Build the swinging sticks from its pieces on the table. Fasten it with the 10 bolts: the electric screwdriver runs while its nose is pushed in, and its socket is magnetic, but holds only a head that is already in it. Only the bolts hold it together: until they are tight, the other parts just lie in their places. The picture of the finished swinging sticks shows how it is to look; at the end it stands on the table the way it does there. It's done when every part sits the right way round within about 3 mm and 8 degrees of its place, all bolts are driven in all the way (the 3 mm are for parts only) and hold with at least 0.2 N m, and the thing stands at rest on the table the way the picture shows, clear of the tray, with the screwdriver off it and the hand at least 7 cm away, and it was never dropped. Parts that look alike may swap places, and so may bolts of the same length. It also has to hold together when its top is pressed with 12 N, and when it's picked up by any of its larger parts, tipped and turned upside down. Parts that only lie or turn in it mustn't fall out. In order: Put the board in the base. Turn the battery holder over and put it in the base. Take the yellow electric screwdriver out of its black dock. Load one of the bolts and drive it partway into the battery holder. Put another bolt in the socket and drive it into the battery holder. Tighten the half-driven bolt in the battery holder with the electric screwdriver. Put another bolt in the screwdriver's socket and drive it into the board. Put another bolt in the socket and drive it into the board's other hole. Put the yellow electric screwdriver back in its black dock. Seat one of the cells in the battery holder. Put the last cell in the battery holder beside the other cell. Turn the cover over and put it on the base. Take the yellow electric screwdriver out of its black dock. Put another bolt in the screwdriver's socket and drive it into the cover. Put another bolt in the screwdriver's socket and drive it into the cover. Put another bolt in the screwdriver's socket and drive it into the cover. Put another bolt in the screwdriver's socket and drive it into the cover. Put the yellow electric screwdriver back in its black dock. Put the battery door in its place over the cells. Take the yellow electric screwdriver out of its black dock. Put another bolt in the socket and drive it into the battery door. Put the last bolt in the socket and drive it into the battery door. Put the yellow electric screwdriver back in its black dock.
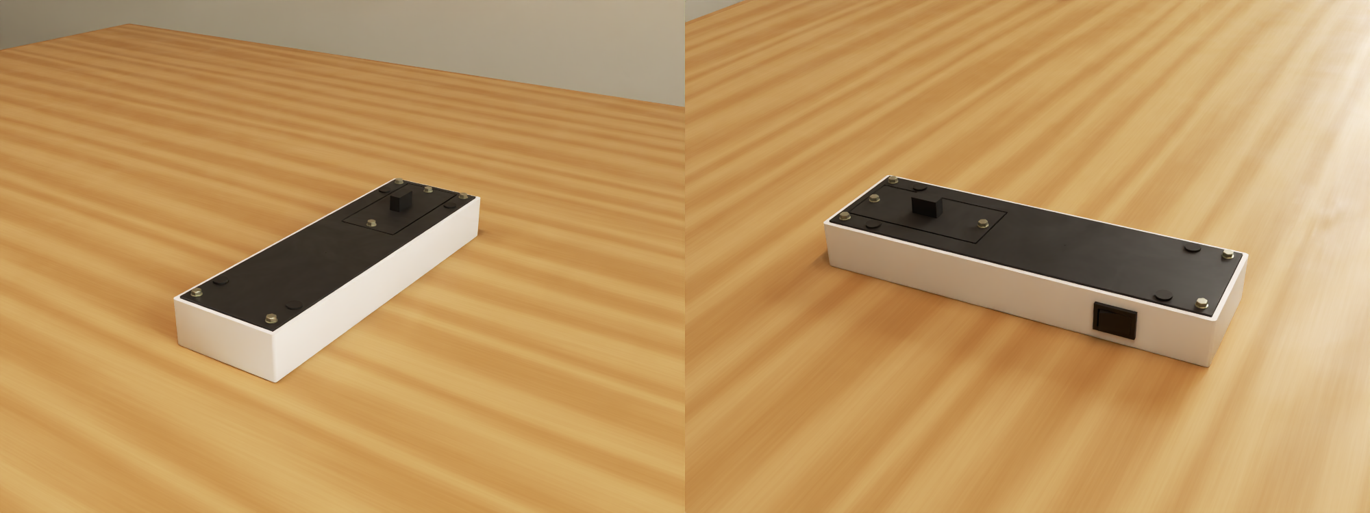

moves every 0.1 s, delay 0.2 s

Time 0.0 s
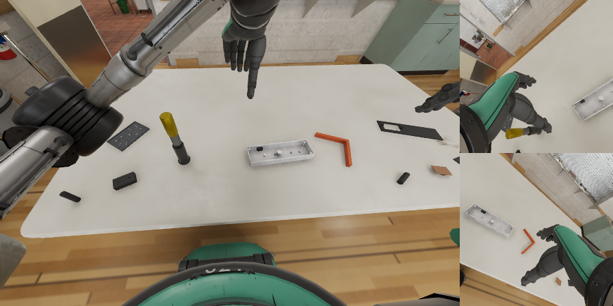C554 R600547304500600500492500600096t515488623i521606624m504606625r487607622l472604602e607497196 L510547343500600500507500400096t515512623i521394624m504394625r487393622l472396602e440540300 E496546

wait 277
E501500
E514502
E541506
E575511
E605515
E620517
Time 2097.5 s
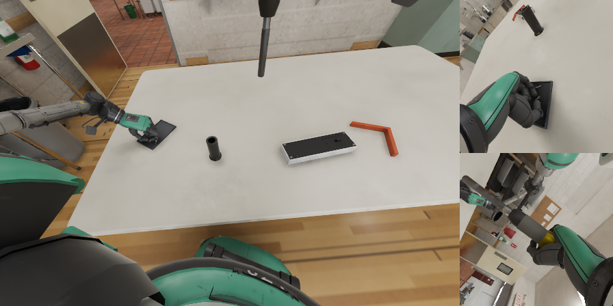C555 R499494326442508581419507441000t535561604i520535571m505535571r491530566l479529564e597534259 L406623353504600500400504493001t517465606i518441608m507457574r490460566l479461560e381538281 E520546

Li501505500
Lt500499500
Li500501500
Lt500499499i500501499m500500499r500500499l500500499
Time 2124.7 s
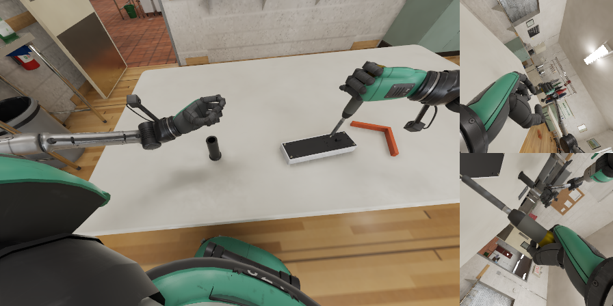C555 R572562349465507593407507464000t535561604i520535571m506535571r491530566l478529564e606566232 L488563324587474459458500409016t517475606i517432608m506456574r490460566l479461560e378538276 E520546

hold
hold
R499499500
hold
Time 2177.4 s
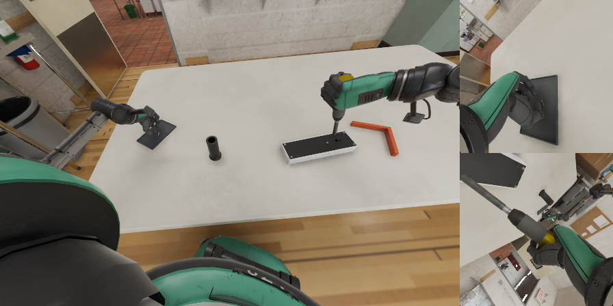C555 R558563346469513594417544467000t535561604i520535571m506535571r491531566l479530563e610560230 L413616361503600499497499400005t517468606i518438608m506457575r491460566l479461559e383570257 E520546

L545489491493495491500e506502515
L546486490492495491500
L545484489491495493500
L544482489491494494500
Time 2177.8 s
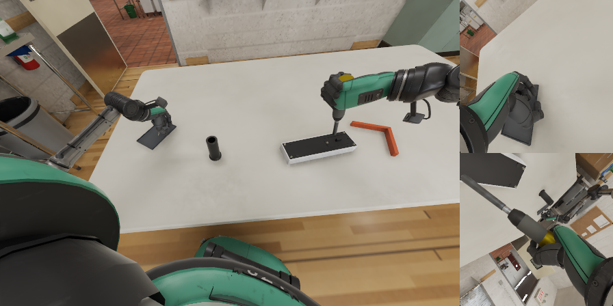C555 R558563346469513594417544467000t535561604i520535571m506535571r491531566l479530563e610560230 L430613358514599490502490401005t517468606i518438608m506457575r491460566l479461559e385571262 E520546

L542480488491492495500
L539478487490491496500
L534478487490489498500
Ri501508484 L529481487490488500500i500501499
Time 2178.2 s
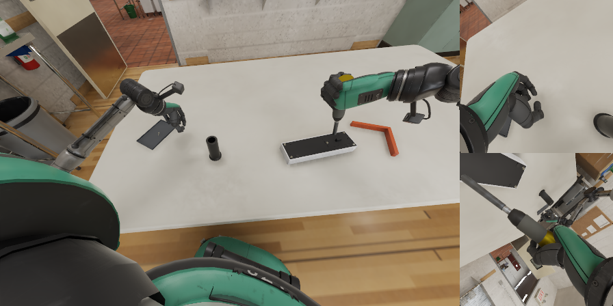C555 R558563346469513594417544467000t535561604i520535571m506535571r491531566l479530563e610560230 L448606353524595480509477403005t517468606i518438608m506457575r491460566l479461559e389572270 E520546

Rr499513487 L522486489491487502500t500499500
L515492491492486504500t501496499i501504498m500500498r499499499l500500499
L507497494493485505500t501491496i501508496m500500497r500500497l500500498e513499516
L500500496494484506500t502487494i502512494m500500497r500500497l501500497e506493514
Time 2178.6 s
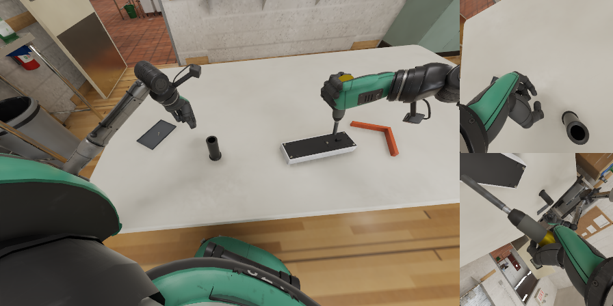C555 R558563346469513594417544467000t535561604i520535571m506535571r491531566l479530563e610560230 L459599348528592473522466409005t517468606i518439608m506457575r491460566l479461559e397574280 E520546

L492501499496483507500t501490495i501509496m500500497r500500497e499488512
L487502501497483508500t500496499i500504500m500500497r500500497l501499497e496486510
L483505503498483508500t499506503i499494504m500500502r500499503l500500503e494485507
L479508504499483509500m500500504l500500503e493485505
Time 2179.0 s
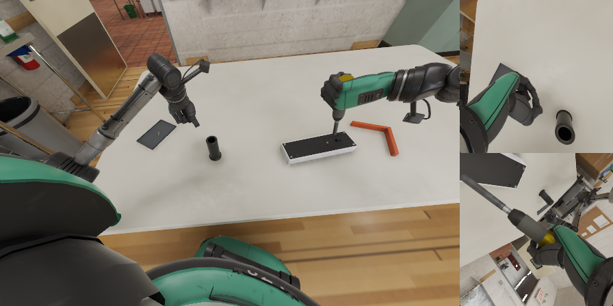C555 R558563346469513594417544467000t535561604i520535571m506535571r491531566l479530563e610560230 L461598346528591470544461419000t519459603i520447603m507457571r490460563l479461557e400572285 E520546

L476512505500483509500e491484503
Rm499510484 L474515506501484509500t500503501r500500502l500500501e491486502
L472516508502484508500t500501501l500500501
Ri501509485 L470516508503483508500
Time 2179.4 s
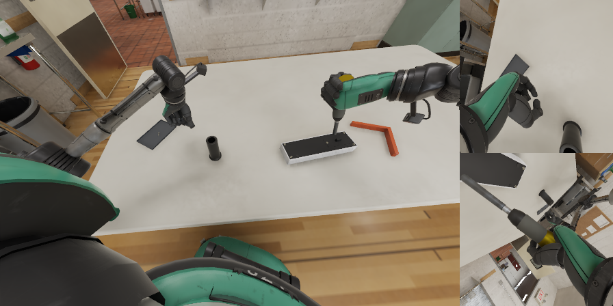C555 R558563346469513594417544467000t535561604i520535571m506535571r491531566l479530563e610560230 L453602348523594475569467436000t518464606i519442607m507457573r490459565l479461559e397566287 E520546

L469515508503483509500
L468515507504483509500
L467514507504483509500
Rr498513487 L466512508505483509500
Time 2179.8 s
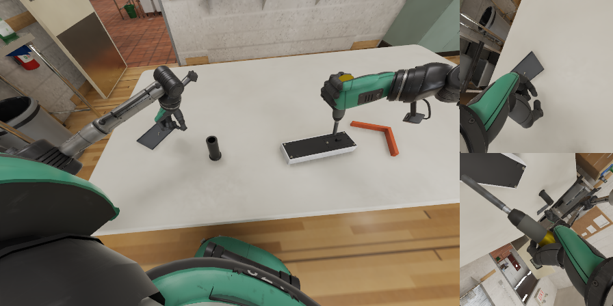C555 R558563346469513594417544467000t535561604i520535571m505535571r491531566l479530563e610560230 L441608351516597483585477453001t518465606i519441608m507457574r490460566l479461560e395565287 E520546

L466510508505484508500
L465509507505484508500e497497499
L466507506505485508500
L470505506505486508500
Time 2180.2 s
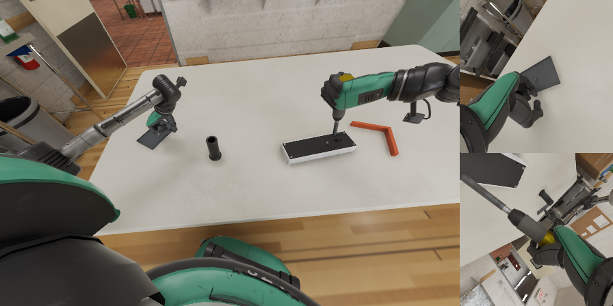C555 R558563346469513594417544467000t535561604i520535571m505535571r491530566l479530563e610560230 L427614355508599492596490473001t518465606i519441608m507457574r490460566l479461560e394565285 E520546

Rm500510484 L477503504504489506500
Rl499509484 L484502503503493504500
L491501501502496502500
hold
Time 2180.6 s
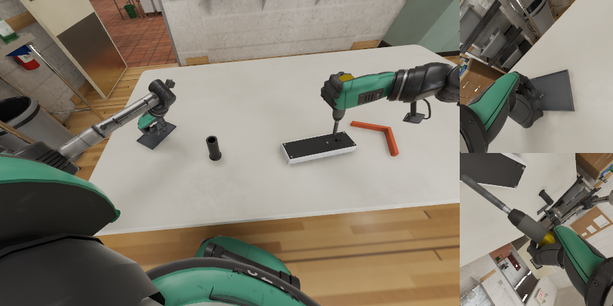C555 R558563346469513594417544467000t535561604i520535571m505535571r491530566l479530563e610560230 L414616358499600499600501492001t518465606i519441608m507457574r490460566l479461560e393564285 E520546

hold
Rr498513488
hold
L500499500
hold
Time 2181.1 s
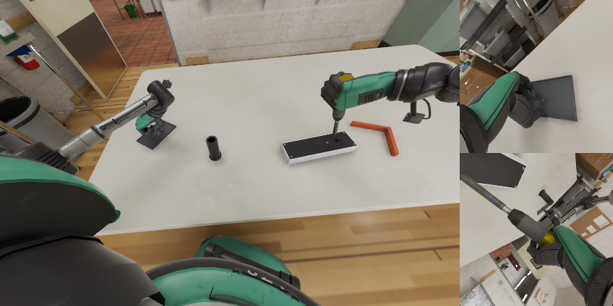C555 R558563346469513594417544467000t535561604i520535571m506535571r491530566l478529563e610560230 L412617358497600501600503496001t518465606i519441608m507457574r490460566l479461560e393564285 E520546

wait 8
Rl500510484
hold
hold
hold
hold
hold
hold
Rr499513487
hold
hold
hold
L500501500
L500503500
L500506500
Rm499510484 L500510499
L500511499
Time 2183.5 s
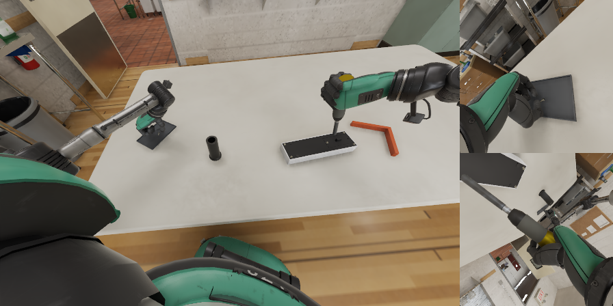C555 R558563346469513594417544467000t535561604i520535571m506535571r491530565l479530563e610560230 L412617358497600501600503496001t518465606i519441608m507457574r490460566l479461560e393565285 E520546

L500509499
L500504500
hold
Rl500509485
